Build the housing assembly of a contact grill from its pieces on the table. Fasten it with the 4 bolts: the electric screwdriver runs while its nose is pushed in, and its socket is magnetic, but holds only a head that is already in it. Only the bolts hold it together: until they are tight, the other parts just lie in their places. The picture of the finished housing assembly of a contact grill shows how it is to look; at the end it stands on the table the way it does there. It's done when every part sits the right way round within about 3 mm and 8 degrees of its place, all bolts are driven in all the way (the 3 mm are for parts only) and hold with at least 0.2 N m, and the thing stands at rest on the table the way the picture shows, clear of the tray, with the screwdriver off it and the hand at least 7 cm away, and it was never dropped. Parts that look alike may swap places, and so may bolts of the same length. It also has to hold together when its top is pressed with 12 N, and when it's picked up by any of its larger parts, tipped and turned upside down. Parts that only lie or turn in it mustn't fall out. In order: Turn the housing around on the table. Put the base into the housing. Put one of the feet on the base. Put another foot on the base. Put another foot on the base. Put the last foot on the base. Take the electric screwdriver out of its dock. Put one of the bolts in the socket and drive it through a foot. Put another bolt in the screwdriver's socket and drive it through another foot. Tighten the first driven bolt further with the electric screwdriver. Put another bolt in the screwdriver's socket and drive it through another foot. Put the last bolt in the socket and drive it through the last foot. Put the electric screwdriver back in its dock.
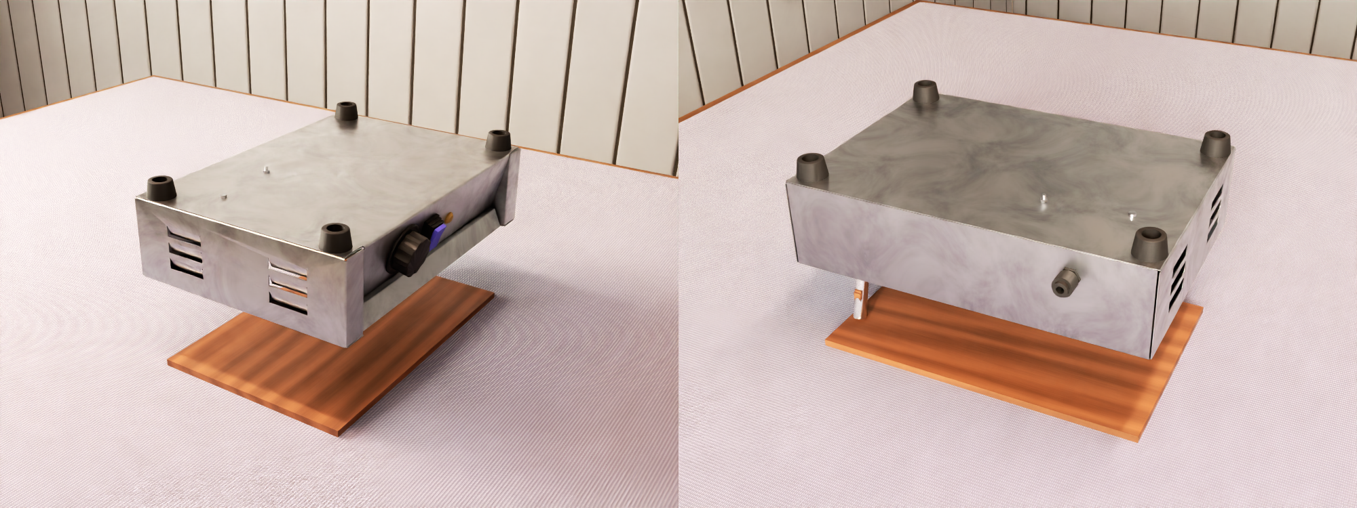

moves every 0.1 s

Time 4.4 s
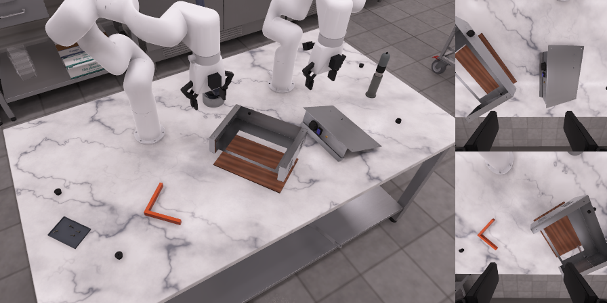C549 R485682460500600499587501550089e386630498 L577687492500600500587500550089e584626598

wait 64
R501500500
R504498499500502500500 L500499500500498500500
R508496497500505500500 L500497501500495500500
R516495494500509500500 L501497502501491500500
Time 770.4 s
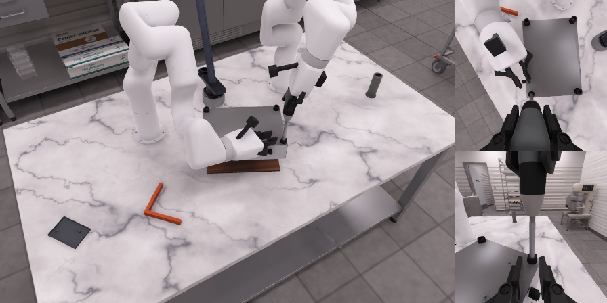C549 R535713451587518546547500412024e447629492 L546680457470595500501500600036e563625563

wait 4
L501499500
hold
L500500500
L500500500
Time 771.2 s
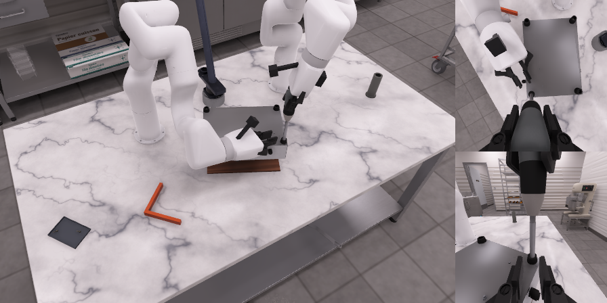C549 R535713451587518546547500412024e447629492 L546679457470596500501500600036e563625564

L500501499
L501501499
hold
L501499501
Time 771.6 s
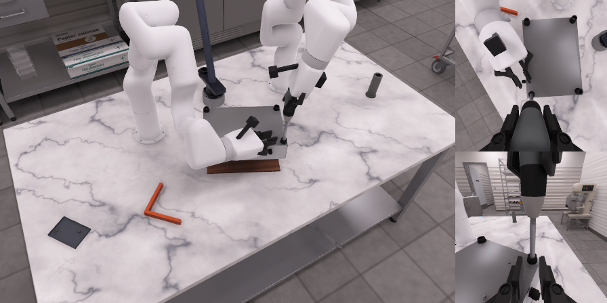C549 R535713451587518546547500412024e447629492 L547680457470595500501500600036e563625563

L500500502
L500500502
hold
L500501499
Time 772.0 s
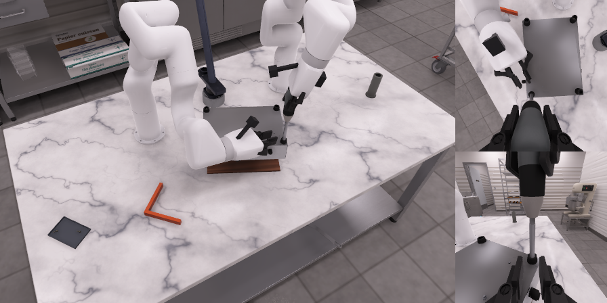C549 R535713451587518546547500412024e447629492 L546680457470595499501501600036e563625564

L499501498
L499500498
L500500500
L501500501
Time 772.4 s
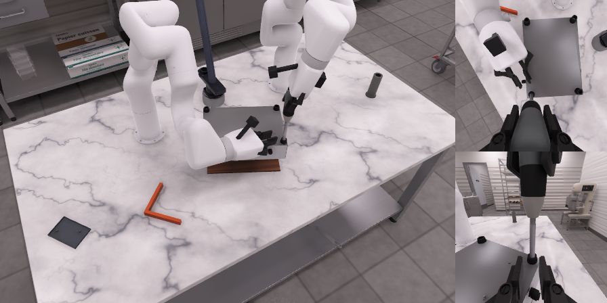C549 R535713451587518546547500412024e447629492 L546680457471596500501500600036e563625563

L502500501
L502500501
L501500501
L499500500
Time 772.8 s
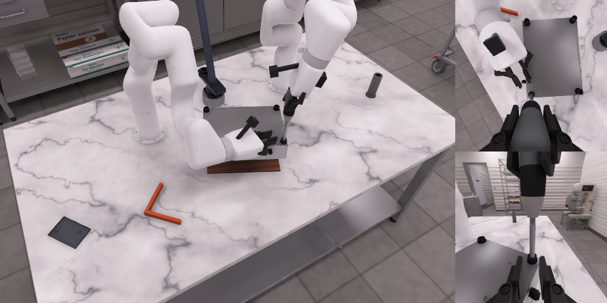C549 R535713451587518546547500412024e447629492 L547680457470595500501501600036e563625564

hold
hold
hold
hold
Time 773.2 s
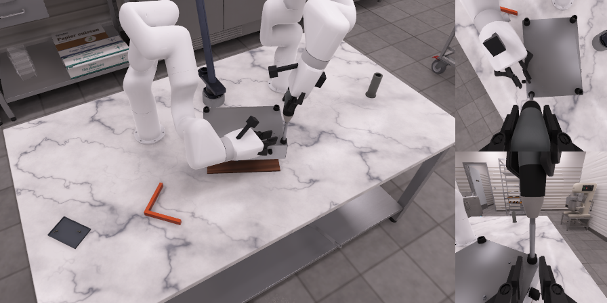C549 R535713451587518546547500412024e447629492 L546680457470595500501500600036e563625564

hold
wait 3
L500502500
L500504500
L500506500
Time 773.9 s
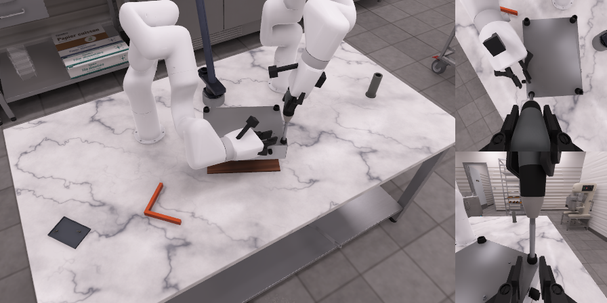C549 R535713451587518546547500412024e447629492 L546680457470596500501500600036e563625564

L501507500
L501506500
hold
hold
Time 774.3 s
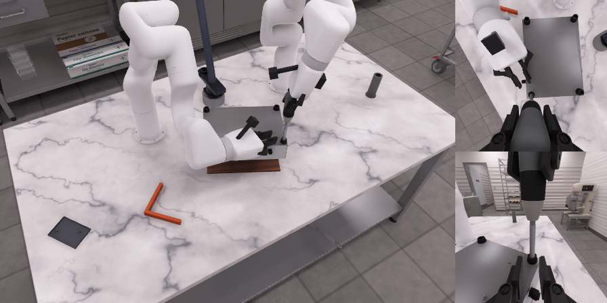C549 R535713451587518546547500412024e447629492 L547681457470595500500500600036e563625564

L500504500
L500505500
hold
L500505500
hold
L500506500
hold
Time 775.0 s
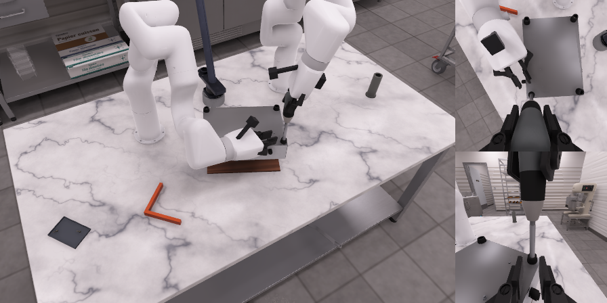C549 R535713451587518546547500412024e447629492 L547682457470595500501500600036e563625564

hold
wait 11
Le505500500
hold
L500504500
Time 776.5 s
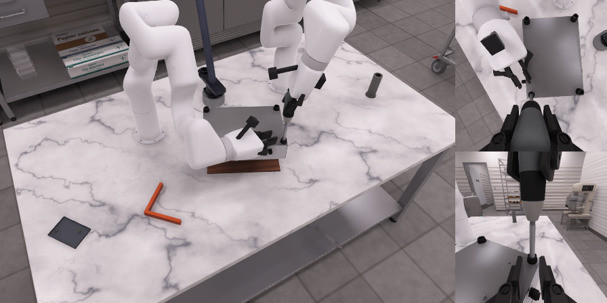C549 R535713451587518546547500412024e447629492 L546682457470595500501500600036e564625564

L500501500
L500499499
L500498499
L500498499
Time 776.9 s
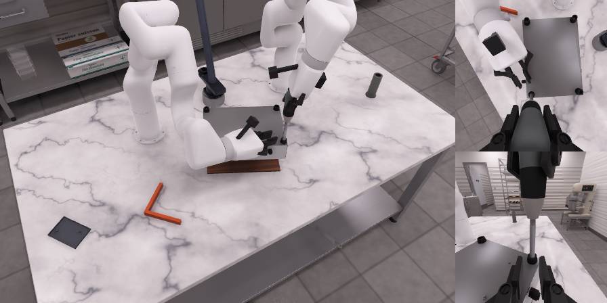C549 R535713451587518546547500412024e447629492 L546681457470595500501500600036e564625563

hold
hold
L500499500
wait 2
L500500499
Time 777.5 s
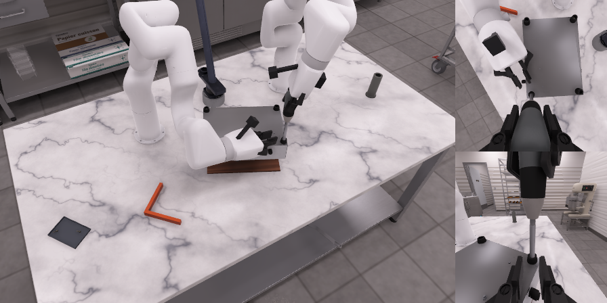C549 R535713451587518546547500412024e447629492 L546681457470596500501500600036e564625563

hold
hold
L500500500
hold
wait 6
